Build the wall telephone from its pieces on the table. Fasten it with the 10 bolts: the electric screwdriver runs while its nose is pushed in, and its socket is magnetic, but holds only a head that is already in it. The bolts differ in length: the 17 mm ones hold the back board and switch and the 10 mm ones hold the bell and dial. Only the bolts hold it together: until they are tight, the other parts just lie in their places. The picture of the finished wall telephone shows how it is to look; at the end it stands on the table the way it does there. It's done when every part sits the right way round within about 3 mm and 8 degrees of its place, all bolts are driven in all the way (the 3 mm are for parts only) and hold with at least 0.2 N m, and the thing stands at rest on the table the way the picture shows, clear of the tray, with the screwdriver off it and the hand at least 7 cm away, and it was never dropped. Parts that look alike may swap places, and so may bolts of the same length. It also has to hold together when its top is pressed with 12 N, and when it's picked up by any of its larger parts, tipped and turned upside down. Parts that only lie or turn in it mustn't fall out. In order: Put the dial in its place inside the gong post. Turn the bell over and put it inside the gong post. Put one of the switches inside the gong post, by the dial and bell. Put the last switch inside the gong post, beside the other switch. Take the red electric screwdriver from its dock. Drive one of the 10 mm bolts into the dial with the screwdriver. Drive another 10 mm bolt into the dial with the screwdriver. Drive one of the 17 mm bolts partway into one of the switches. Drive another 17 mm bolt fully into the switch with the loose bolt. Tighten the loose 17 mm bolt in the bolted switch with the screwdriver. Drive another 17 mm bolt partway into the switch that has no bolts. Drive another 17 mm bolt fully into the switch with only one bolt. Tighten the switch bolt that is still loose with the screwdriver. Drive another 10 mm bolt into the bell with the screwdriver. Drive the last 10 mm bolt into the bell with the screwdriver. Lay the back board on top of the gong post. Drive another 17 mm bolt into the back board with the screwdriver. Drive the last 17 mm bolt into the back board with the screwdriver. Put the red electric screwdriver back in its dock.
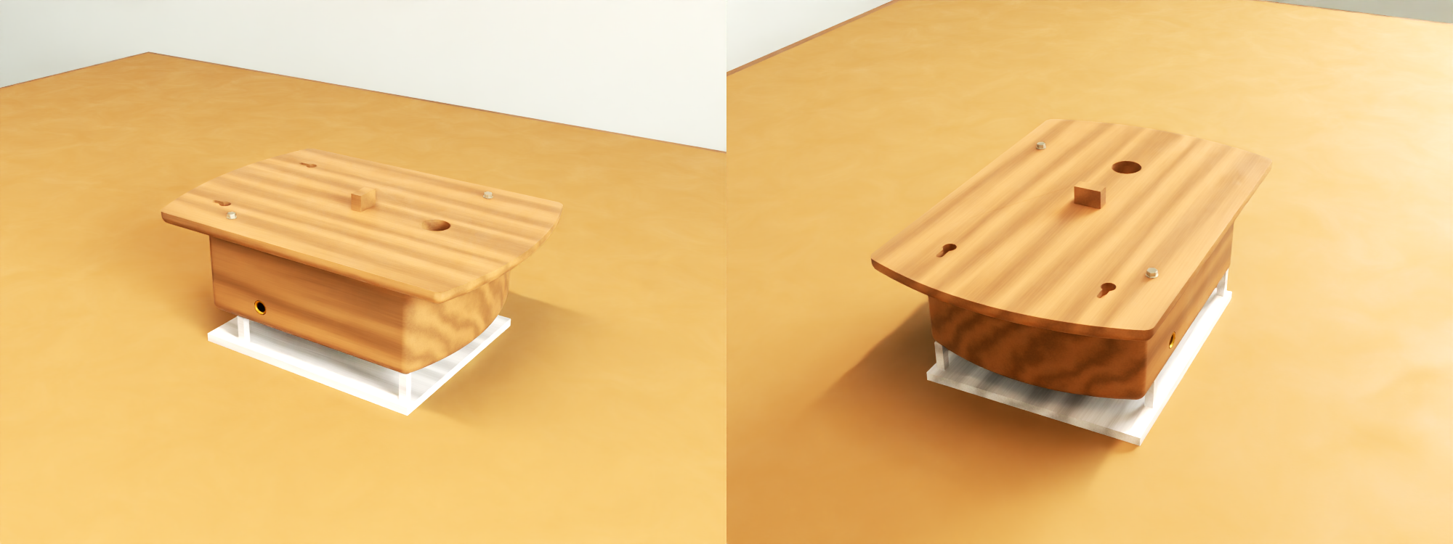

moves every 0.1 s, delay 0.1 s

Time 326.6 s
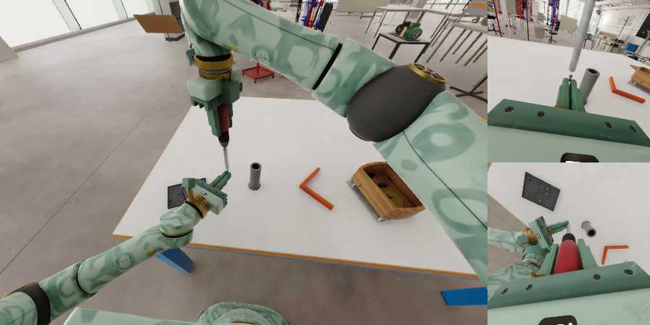C547 R487561334501600500558500582035e547525299 L488605334549512586587500450002e399602248 E506548

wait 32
R500499498
R500500498
R500501498
R500502499
R501502499
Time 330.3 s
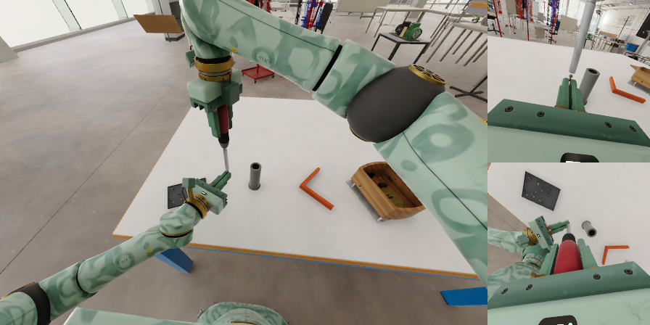C547 R487562334501600500557500582035e547525299 L488605334549512586587501450002e399602248 E506548

hold
R500499499
hold
hold
hold
hold
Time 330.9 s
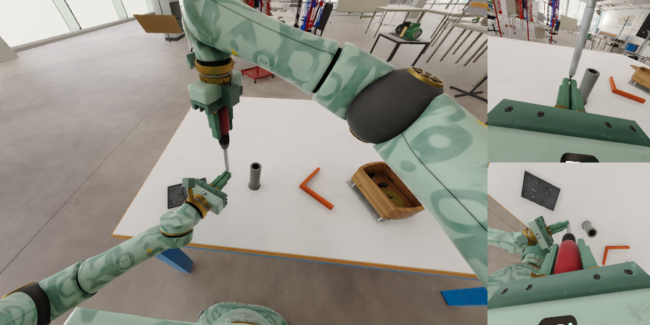C547 R487562334501600500558500582035e547526299 L488605334549512586587501450002e399602248 E506548

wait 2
R500499500
R500500500
R500501499
R500502499
R501502499
R501504499
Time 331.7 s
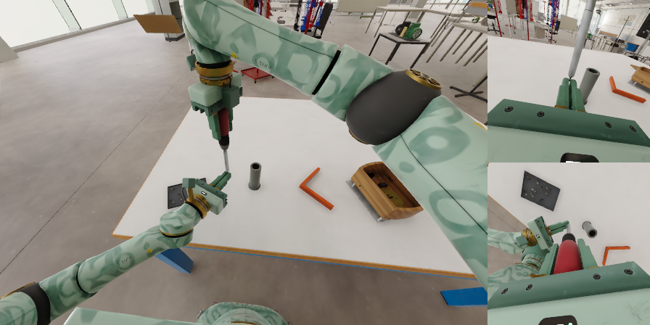C547 R487563334501600500558500582035e547527299 L488605334549512586587500450002e399602248 E506548

R500505499e500509501
R500506499 L500498500
R500506499
R500505499
hold
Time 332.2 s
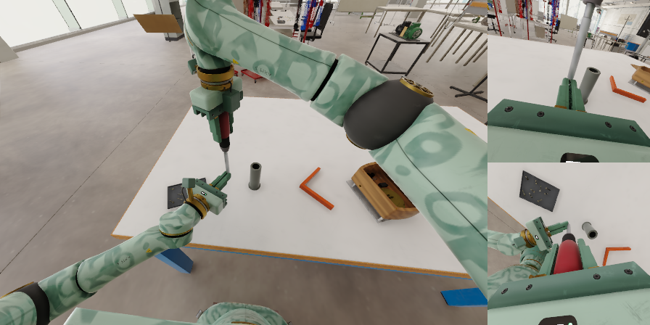C547 R487566334501600501558499582035e548530299 L487605334549513586587501450002e398602248 E506548

hold
hold
hold
hold
R500502499
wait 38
R500500499
R500496499
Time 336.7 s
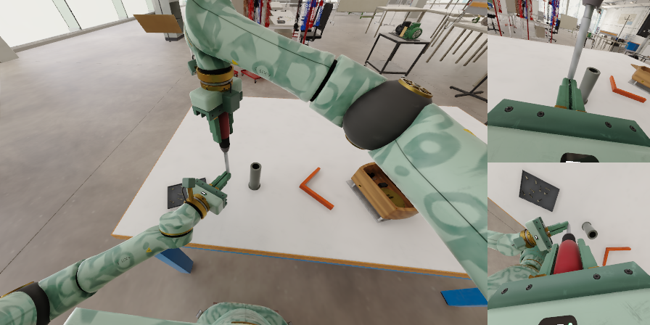C547 R487565334501600500558499582035e548529299 L487605334549513586587501450002e398602248 E506548

R500493499
R500491498
R500489499
R500488500
R500490499 L500501499502500499500
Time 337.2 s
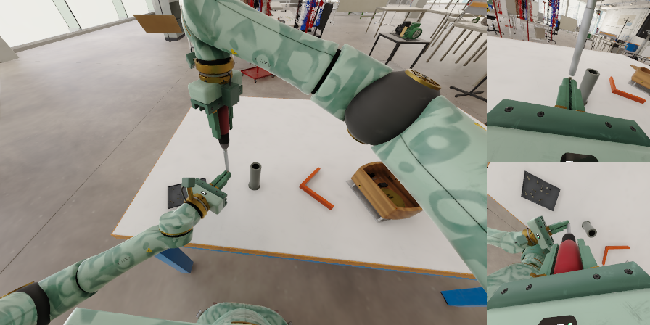C547 R487562334501600500558500582035e547527299 L487604334549512586587501450002e399602248 E506548

R500494499 L500500500505500497500
R500496499 L500499501507499495500
L501499500507500495500
L501500500506500497500e515509481
L500500500505500498500
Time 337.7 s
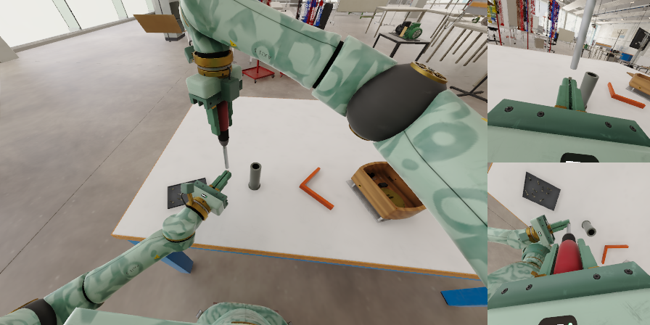C547 R487560334501600500558500582035e547525298 L488604334550500587587500450002e403606242 E506548

L500500499503500498500
hold
R500499500
hold
hold
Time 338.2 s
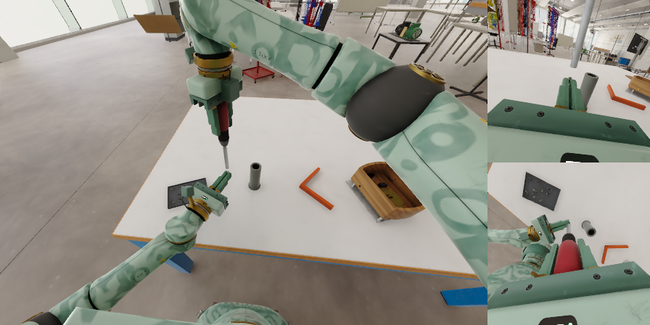C547 R487560334501600500558500582035e547525299 L488605334550496587587500450002e407608237 E506548

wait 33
R501502500
R501507500
R501508500
R500505500
R500502499
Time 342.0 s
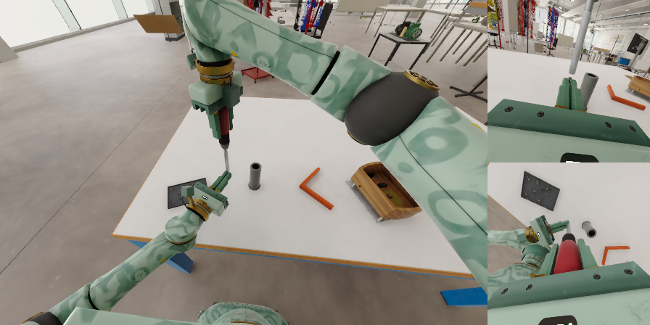C547 R487563334501600500557500582035e547527299 L488605334549496587587500450002e407608237 E506548

hold
hold
R500499500
hold
R500499499
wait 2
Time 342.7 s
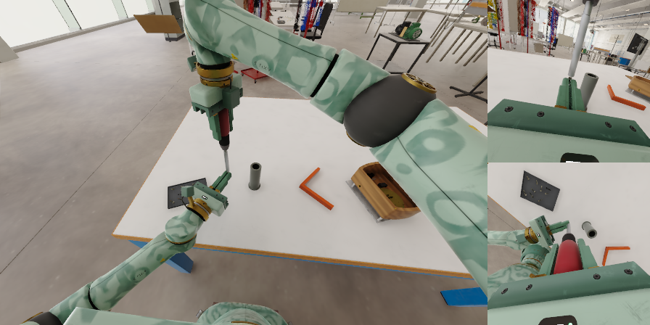C547 R487564334501600500558500582035e547528299 L488605334549496587587500450002e407608237 E506548

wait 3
R501500499
R500502499
R500503499
R500503499
R500504499
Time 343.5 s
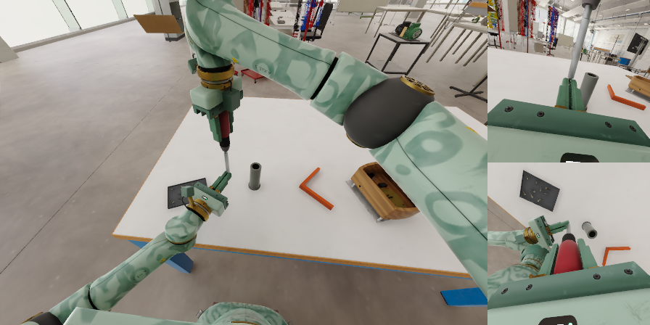C547 R487565334501600500558500582035e548529299 L488605334550496587587500450002e407608237 E506548

R500505500
R500505500
R500503499
hold
hold
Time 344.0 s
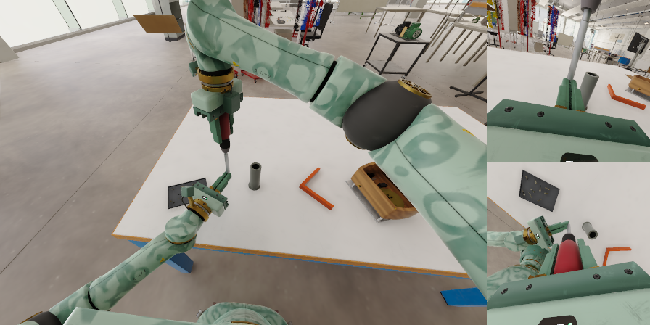C547 R487566334501600500557499582035e548530299 L488606334550497587587500450002e407608238 E506548

hold
hold
hold
hold
hold
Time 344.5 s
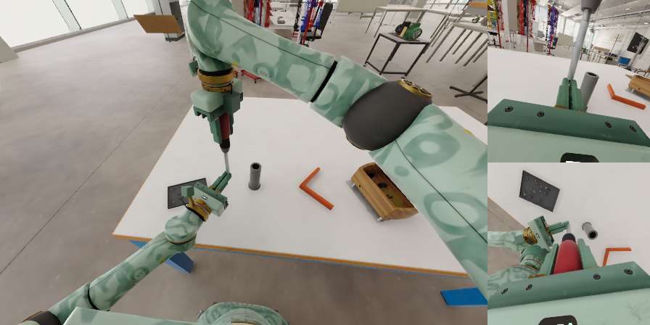C547 R487566334501600500557500582035e548530299 L488606334550497587587500450003e407608238 E506548

R500500499
R500497499 L500497500501500500513
R500497499
hold
L500501499
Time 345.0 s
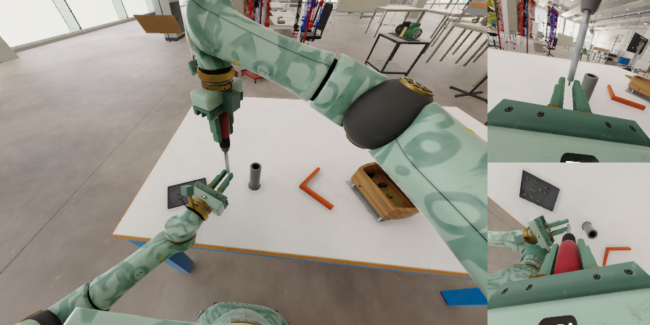C547 R487566334501600500558500582035e548529299 L488605335550496587587500450016e407608238 E506548

hold
R500497499
R500496499
R500495499
R500493499
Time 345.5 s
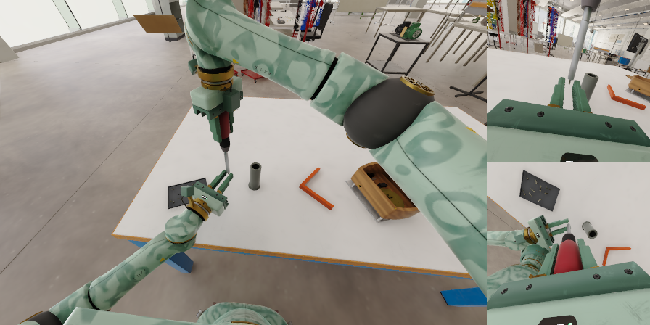C547 R487565334501600500558500582035e548528299 L488605335550496587587500450016e407608238 E506548

R500492499
R500493499
R500494500
hold
hold
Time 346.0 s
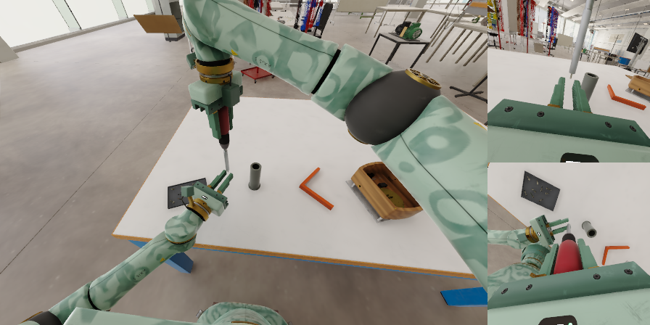C547 R487562334501600500558500582035e547527299 L488605335550496587587500450016e407608238 E506548

R501498499
hold
hold
hold
hold
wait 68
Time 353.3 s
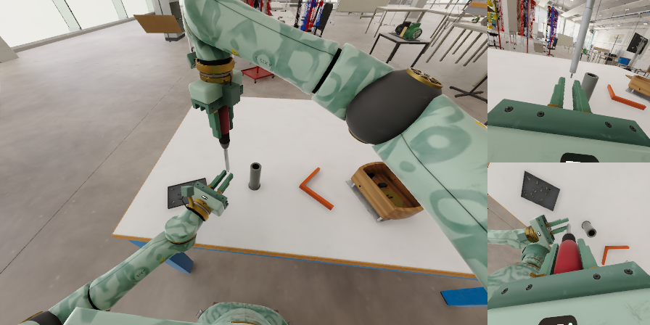C547 R487562334501600500558500582035e547526299 L488605335550496587587500450016e407608238 E506548

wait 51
R501497499 L499499497
R507492499 L496500492499500499500
R516489497 L492501489496500498497
R531494495 L491503492490499495508
R543500494e546505503 L492506498483499491497
R550502494 L492508503478499489500
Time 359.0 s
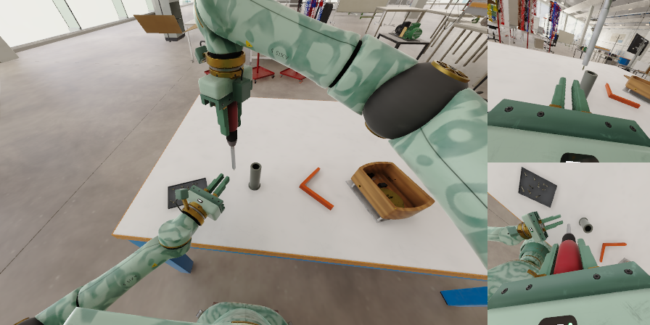C547 R495560333501600501558499582035e556525300 L485606331549501587587493451013e403606236 E506548

R551502494 L491509504475497488500
R549501493499500500500 L491508503475495487500
R549502492e545507490 L492508502475495487500
R550502493 L491508503475493488500
R550502494 L491508504474492489503
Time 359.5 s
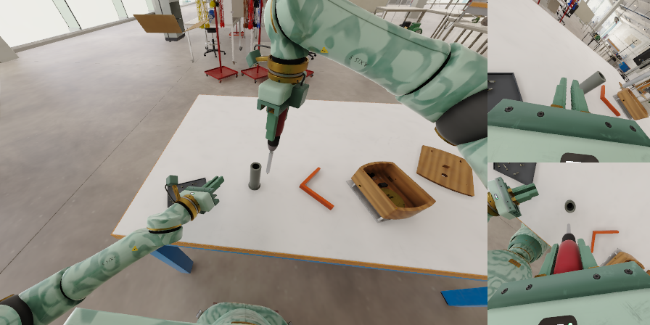C547 R524561330500600501558500582035e588529296 L479611333547531583582449472010e394600246 E506548

R550502493e542498480 L491508503475490489500
R550502493 L491507503476489489497
R550502493 L491507503476488490500
R550503493 L491508503476487491500
R550502494 L491508502476485491500
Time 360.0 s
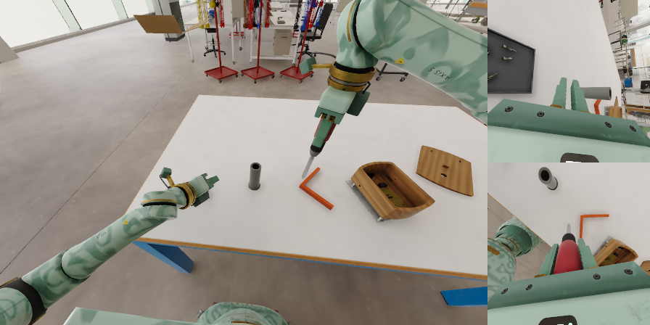C547 R552563327500600500558500582035e609530284 L474615335540558571569430517010e397599253 E506548

R551502494 L490507502477484492500
R551502493 L490507503478483493500
R550503493 L490506503478482494503
R550503493 L490506502479481495500
R550502493 L490506502480480496497e518502516
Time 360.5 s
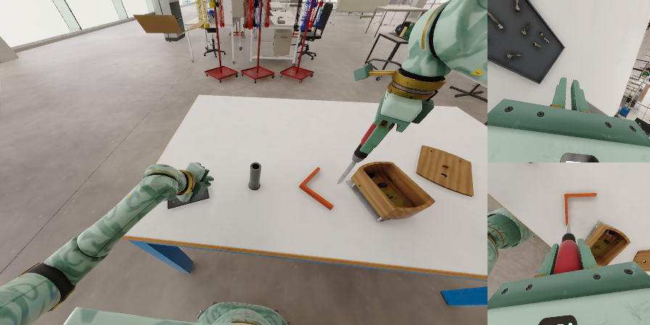C547 R577565324500600500558500582035e622533272 L469619337532577555548437561013e402601259 E506548

R550501493 L490506501480480497500
R550501493 L490506501480479498500
R549502493 L490506502481478500500
R549502493 L490506502482477501500
R549502493 L489505502483477502500
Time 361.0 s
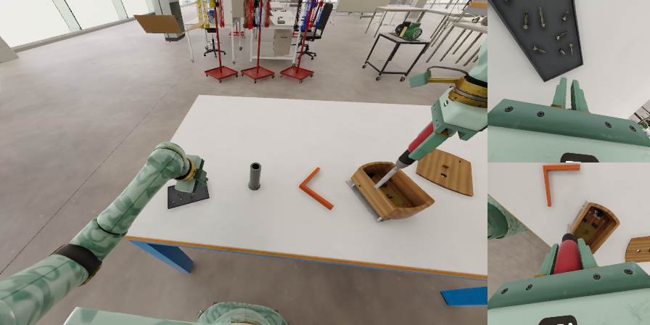C547 R605567321500600500558500582035e631536257 L464623338519593532514465593010e410600269 E506548

R547501494 L489505501484476502500
R542501494 L489505501484476504503
R536501495 L490505501485477505500
R527500496 L491503501489481504497e505490516
R518499497 L493502501492485504497
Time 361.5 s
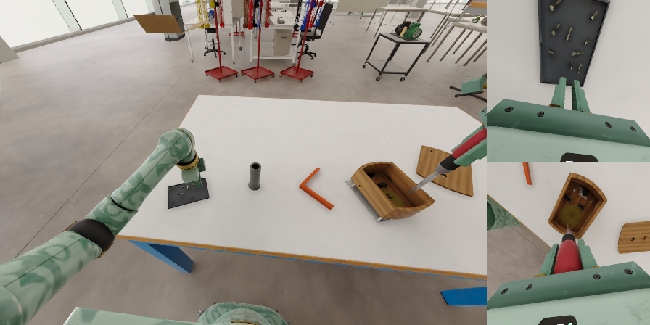C547 R629569318500600500558500582035e634538250 L458626339504600508471494596013e414594280 E506548

R510499498 L496501500495491503500
R505499499 L498500500498496501500
hold
hold
L500499499500500500500
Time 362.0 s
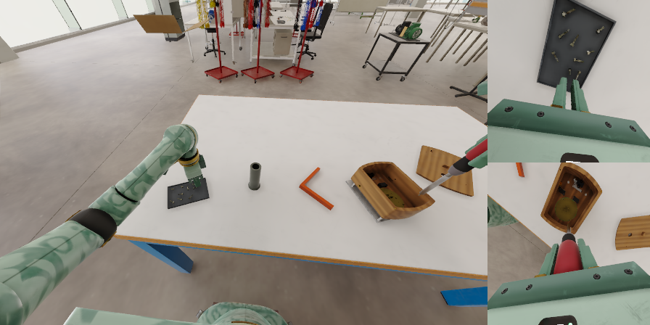C547 R635569317500600500558500582035e635538249 L456627339500600500457500590010e414592283 E506548

L500500499500500500503
hold
L499499500500500500497
hold
hold
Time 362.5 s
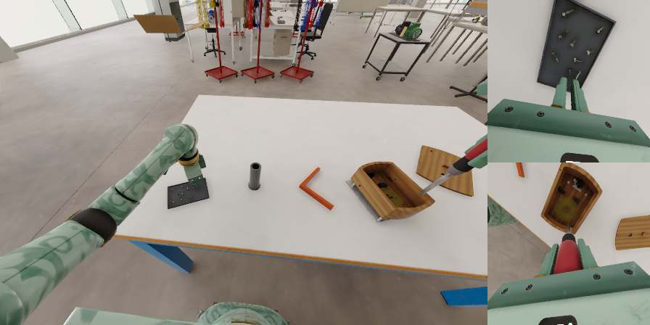C547 R635569317500600500558500582035e635538249 L456627339500600500457500590010e414591283 E506548

L500500499
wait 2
L500499500500500500503
hold
L500499499500500500497
L500500499500500500497
hold
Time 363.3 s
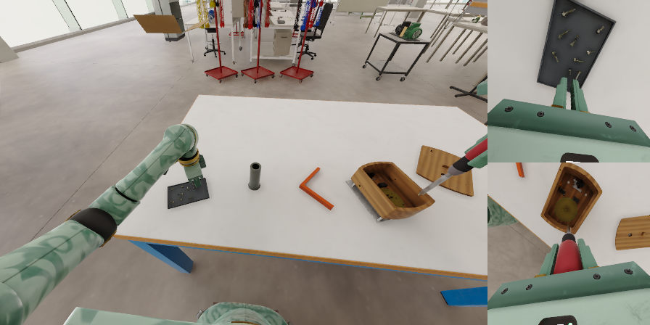C547 R635569317500600500558500582035e635538249 L456627339500600499457500590007e414591283 E506548

L499499500500500500497
hold
L500499499500500500504
L500500499
hold
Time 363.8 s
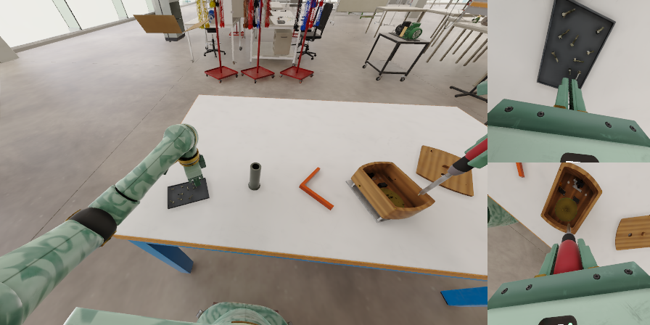C547 R635569317500600500558500582035e635538249 L456627339500600499457501590005e414591283 E506548

hold
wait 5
R500501500
R500509500
R499518501
R500523500
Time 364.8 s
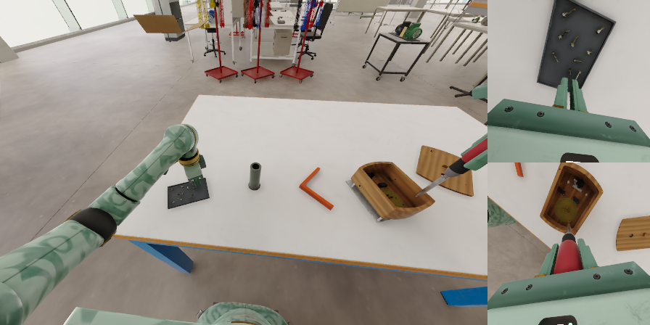C547 R635572318500600500558500582035e635539248 L456627339500600499457501590007e414591283 E506548

R500523499
R500518499
R500512499
R499507499
R499503499
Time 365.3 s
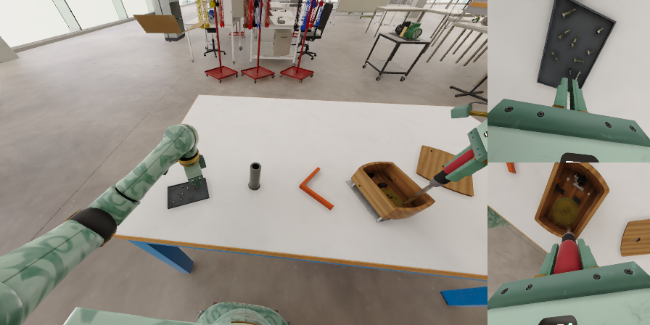C547 R635583318500600500558500582035e635543247 L456627339500600499457501590007e414591283 E506548

hold
hold
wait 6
R500499499
R500500499
R500500499
